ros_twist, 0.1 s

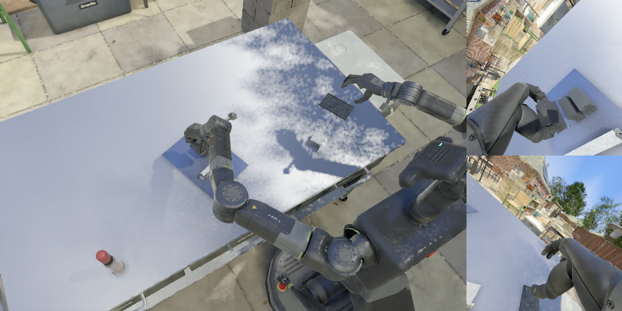R 521 -289 257, 40 11 -91, 88 24 42, 66, tips 16 6 125, 24 87 125, 6 87 125, -9 40 66, -21 39 60. L 680 327 117, -7 16 -99, -95 -30 2, 49, tips 15 -14 124, 24 -78 126, 6 -78 125, -10 -43 56, -22 -42 51. Base. Camera 25 593 1244, 41 -28 -87, -50 -87 4

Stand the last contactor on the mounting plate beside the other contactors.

right_twist: {linear: {x: 0.000, y: 0.000, z: 0.000}, angular: {x: 0.00, y: 0.00, z: 0.00}}
right_gripper: {position: 0.065}
right_thumb: {thumb_x: 0.000, thumb_y: 0.000, thumb_z: 0.000}
right_index: {index_x: 0.000, index_y: 0.000, index_z: 0.000}
right_middle: {middle_x: 0.000, middle_y: 0.000, middle_z: 0.000}
right_ring: {ring_x: 0.000, ring_y: 0.000, ring_z: 0.000}
right_little: {little_x: 0.000, little_y: 0.000, little_z: 0.000}
left_twist: {linear: {x: 0.002, y: 0.006, z: -0.137}, angular: {x: 0.00, y: 0.00, z: 0.00}}
left_gripper: {position: 0.034}
left_thumb: {thumb_x: 0.000, thumb_y: 0.000, thumb_z: 0.000}
left_index: {index_x: 0.000, index_y: 0.000, index_z: 0.000}
left_middle: {middle_x: 0.000, middle_y: 0.000, middle_z: 0.000}
left_ring: {ring_x: 0.000, ring_y: 0.000, ring_z: 0.000}
left_little: {little_x: 0.000, little_y: 0.000, little_z: 0.000}
cmd_vel: {linear: {x: 0.000, y: 0.000}, angular: {z: 0.00}}
